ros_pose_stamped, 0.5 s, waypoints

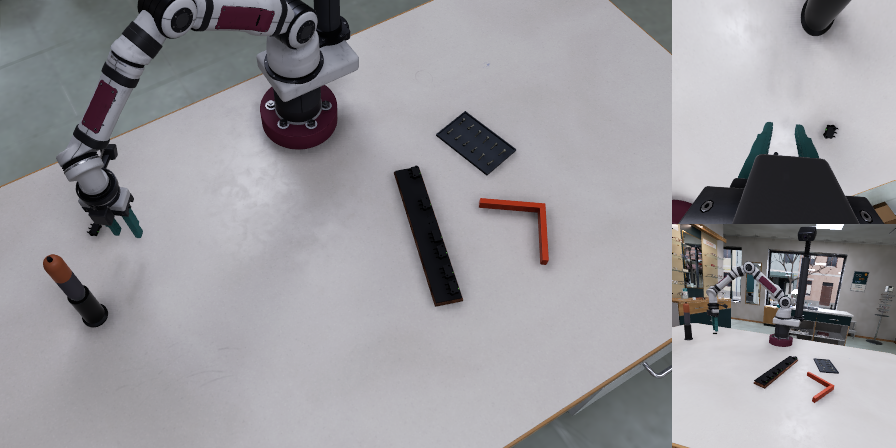R 116 -440 63, -3 5 -100, -62 -79 -2, 32. Camera 888 -409 1184, -44 25 -86, 50 86 -1
pose: {position: {x: 0.1164, y: -0.4403, z: 0.0632}, orientation: {x: -0.945, y: 0.327, z: 0.022, w: 0.016}}
gripper: {position: 0.0320}

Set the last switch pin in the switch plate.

pose: {position: {x: 0.0475, y: -0.4964, z: 0.0347}, orientation: {x: -0.936, y: 0.353, z: 0.003, w: 0.001}}
